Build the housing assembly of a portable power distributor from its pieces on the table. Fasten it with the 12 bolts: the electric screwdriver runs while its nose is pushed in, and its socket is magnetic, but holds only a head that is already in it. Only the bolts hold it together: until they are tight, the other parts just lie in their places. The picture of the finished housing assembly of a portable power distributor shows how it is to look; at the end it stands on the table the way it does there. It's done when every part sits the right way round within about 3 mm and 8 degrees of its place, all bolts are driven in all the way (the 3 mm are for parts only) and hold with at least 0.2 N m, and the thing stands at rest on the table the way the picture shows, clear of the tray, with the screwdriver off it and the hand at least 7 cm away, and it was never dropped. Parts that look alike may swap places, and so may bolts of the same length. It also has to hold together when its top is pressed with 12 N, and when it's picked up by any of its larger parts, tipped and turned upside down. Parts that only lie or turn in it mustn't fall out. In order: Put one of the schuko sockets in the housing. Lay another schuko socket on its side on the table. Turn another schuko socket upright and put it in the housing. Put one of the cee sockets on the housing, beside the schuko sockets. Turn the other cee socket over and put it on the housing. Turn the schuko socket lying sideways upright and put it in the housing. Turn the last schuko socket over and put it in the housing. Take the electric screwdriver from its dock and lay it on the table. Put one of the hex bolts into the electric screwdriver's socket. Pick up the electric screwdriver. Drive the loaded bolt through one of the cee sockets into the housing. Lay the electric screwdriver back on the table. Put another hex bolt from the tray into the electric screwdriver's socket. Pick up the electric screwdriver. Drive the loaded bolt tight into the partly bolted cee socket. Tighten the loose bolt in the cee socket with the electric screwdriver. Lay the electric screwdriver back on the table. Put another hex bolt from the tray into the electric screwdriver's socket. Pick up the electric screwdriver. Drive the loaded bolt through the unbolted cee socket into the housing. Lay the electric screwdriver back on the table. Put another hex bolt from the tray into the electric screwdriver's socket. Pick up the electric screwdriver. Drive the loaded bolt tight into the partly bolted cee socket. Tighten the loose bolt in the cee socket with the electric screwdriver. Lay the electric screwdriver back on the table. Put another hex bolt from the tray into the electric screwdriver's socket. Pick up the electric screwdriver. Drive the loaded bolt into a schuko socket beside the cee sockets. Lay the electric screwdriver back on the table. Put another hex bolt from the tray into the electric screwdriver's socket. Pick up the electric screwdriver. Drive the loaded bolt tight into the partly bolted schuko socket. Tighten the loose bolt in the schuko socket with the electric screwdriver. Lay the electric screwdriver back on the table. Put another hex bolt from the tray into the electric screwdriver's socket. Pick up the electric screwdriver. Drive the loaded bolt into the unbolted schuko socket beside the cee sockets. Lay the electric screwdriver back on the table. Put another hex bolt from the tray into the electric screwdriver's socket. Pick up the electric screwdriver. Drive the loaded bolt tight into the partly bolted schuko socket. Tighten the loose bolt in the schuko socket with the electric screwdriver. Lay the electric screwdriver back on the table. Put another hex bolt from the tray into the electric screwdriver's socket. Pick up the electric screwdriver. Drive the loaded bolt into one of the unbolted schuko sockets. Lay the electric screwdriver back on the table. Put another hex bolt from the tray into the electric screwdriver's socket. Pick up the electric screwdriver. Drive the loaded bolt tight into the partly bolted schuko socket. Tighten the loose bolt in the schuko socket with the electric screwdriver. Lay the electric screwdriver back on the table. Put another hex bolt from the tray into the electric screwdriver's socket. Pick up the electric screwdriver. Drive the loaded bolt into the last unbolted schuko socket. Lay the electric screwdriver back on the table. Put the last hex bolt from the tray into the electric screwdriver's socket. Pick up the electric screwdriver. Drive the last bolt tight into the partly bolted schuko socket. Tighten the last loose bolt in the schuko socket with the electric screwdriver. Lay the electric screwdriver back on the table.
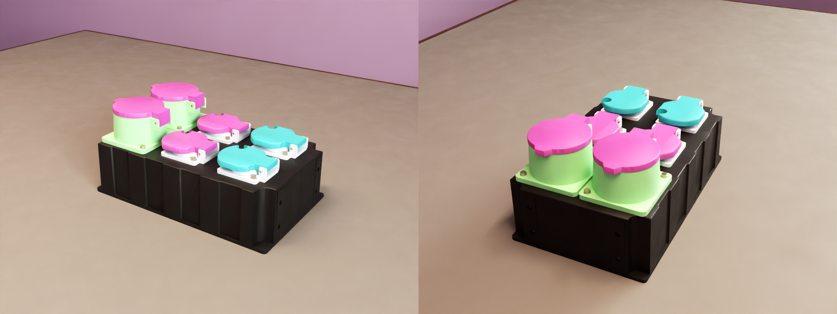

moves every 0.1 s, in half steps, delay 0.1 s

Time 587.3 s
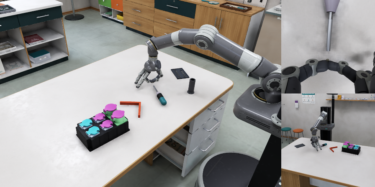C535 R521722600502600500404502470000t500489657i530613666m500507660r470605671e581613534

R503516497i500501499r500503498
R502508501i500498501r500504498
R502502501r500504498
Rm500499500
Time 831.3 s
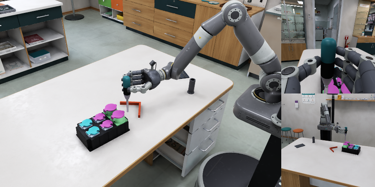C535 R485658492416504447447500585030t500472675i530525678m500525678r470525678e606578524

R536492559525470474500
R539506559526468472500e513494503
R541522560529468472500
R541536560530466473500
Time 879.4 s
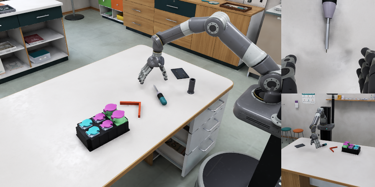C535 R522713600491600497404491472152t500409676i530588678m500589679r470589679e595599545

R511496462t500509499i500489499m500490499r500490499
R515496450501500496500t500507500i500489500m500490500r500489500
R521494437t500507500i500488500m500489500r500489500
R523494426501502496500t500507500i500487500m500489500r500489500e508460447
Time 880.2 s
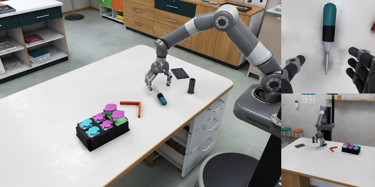C535 R530711573496600499404496473103t500432676i530555678m500558678r470558678e600584526

R520496433501500496500t500510500i500488500m500488500r500488500
R514498449t500511500i500488500m500488500r500488500
R508498465500500497500t500511500i500495500m500488500r500489500
R504500480t500511500i500495500m500495500r500495500
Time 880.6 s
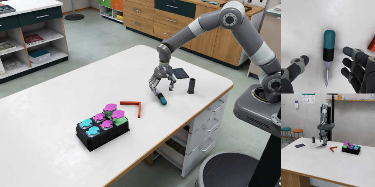C535 R534710561499600500404499473082t500441676i530542678m500546678r470545678e602580521

R502500491t500512500m500495500r500496500
R501500498498500499500t500512500
Rt500501500m500498500
Rt500508499i500495499m500494499r500494499
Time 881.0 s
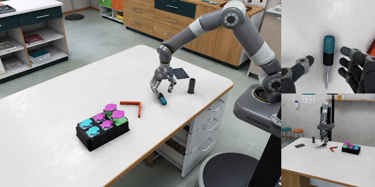C535 R535710558500600500404500473062t500454676i530538678m500539678r470539678e602580520

Rt500516497i500491498m500490498r500490498
Rt500521495i500489497m500489497r500488497
Rt500500501i500504501m500504501r500504501
hold
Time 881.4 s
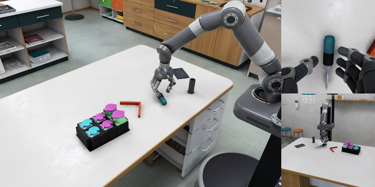C535 R535710558500600500404500473039t500467674i530530676m500530677r470530677e602580520

hold
Rr500503500
hold
hold
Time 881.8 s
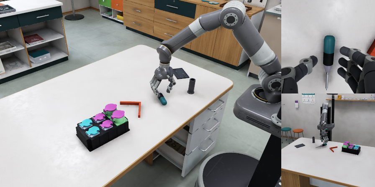C535 R535710558500600500404500473053t500461676i530537678m500537678r470537678e602580520

R500502500
R500508500
R498516499
R498530499
R498540499
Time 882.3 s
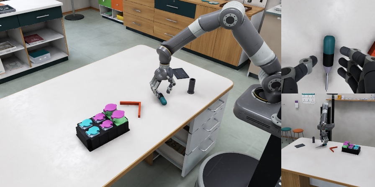C535 R535712558500600500404500473053t500461676i530537678m500537678r470537678e601581520

R498542499
R497538500
R500526500
R500514500
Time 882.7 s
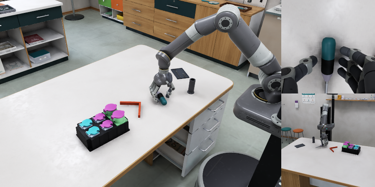C535 R534721558500600500404500473053t500460676i530537678m500537678r470537678e597585522

R500506500
hold
hold
Rt500505500i500496500m500495500r500496500
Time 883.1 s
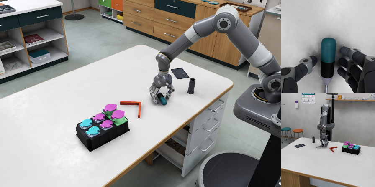C535 R534723558500600500404500473053t500460676i530537678m500537678r470537678e596586522

Ri500495500m500494500r500495500
Rt500505500i500495500m500494500r500495500
Rt500505500i500495500m500494500r500495500
Rt500505500i500495500m500494500r500495500
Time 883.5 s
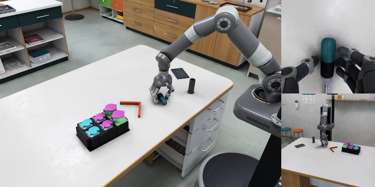C535 R534723558500600500404500473042t500466676i530532678m500530678r470532678e597586522

Rt500505500i500495500m500494500r500495500
Rt500505500i500495500m500494500r500495500
Rt500501500i500495500m500494500r500495500
Ri500495500m500499499r500495500
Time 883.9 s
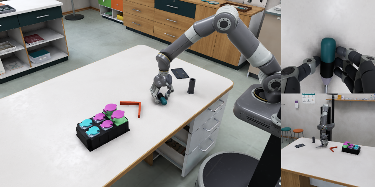C535 R534723558500600500404500473033t500469676i530527678m500525679r470527678e597586522

Ri500495500r500495500
Rt500507498i500498499m500496498r500499499
R501500498t500517495i500495498m500490498r500495498
Rt500526490i500490496m500486496r500490496
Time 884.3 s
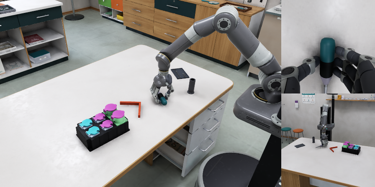C535 R534723558500600500404500473032t500469676i530524678m500524678r470524678e597586522

Rt500527490i500487496m500485496r500487496
Rm500484495
hold
hold
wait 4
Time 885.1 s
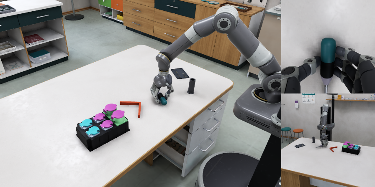C535 R534723558500600500404500473030t500471675i530524678m500524678r470524678e597586522

hold
hold
hold
hold
hold
hold
hold
hold
Rt500525491m500483495
hold
hold
hold
hold
hold
hold
hold
hold
hold
Rm500483494
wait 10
Rt500524491
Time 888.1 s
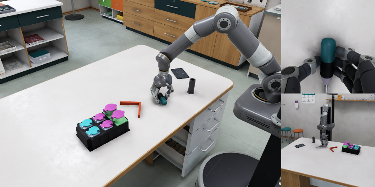C535 R534723558500600500404500473029t500471676i530524678m500524678r470524678e597586522

hold
Ri500487495
hold
hold
hold
Ri500487496
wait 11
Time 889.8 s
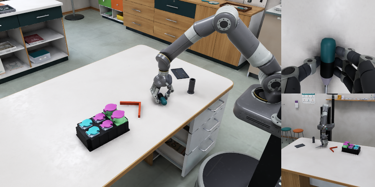C535 R534723558500600500404500473029t500471676i530524678m500524678r470524678e597586522

hold
hold
hold
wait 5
Rm500482494
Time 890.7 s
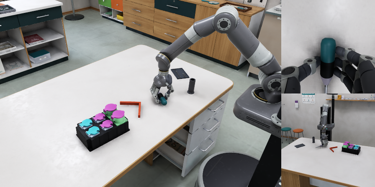C535 R534723558500600500404500473029t500471676i530524678m500524678r470524678e597586522

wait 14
Rt500524492
hold
hold
Rm500482493
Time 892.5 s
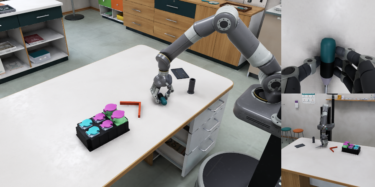C535 R534723558500600500404500473030t500471676i530524678m500523678r470524678e597586522

hold
Rt500525491
Rm500483494
hold
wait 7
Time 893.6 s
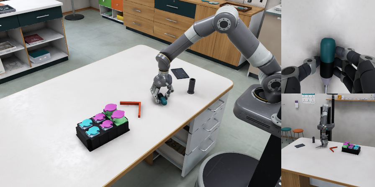C535 R534723558500600500404500473030t500470676i530523678m500523678r470523678e597586522

hold
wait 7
R500496500500502500500
R498488499
R494474495496504499500i500488496
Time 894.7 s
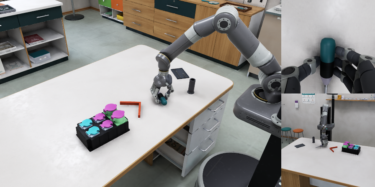C535 R534722558500600500404500474030t500470676i530523678m500523678r470523678e597585522

R485458490490508497500
R474444484483514496500
R467436475477520496500
R459432468471526497500
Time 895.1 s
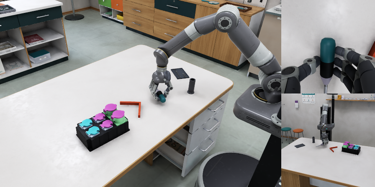C535 R531715555501600492402500480030t500470676i530523678m500523678r470523678e598585523

R451430462466528497500e495514519
R450432460462530499500
R451436462462532502500
R454436464463532503500
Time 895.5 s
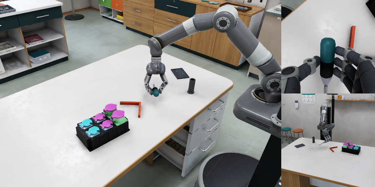C535 R521700546499595468400499500030t500470676i530523678m500523678r470523678e597587527

R454434464462530505500
R454434464462530508500
R454434467463530510500
R456434466463532513500
